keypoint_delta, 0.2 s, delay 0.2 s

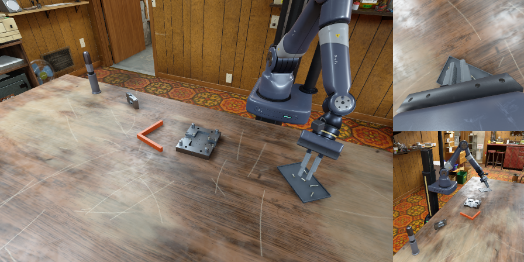R 330 497 457, -38 78 -49, -81 -3 59, 13. Base. Camera 1318, 1 60 80, 100 -2 0

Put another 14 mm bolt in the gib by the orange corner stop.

R539533485477478485481480489 B500500500
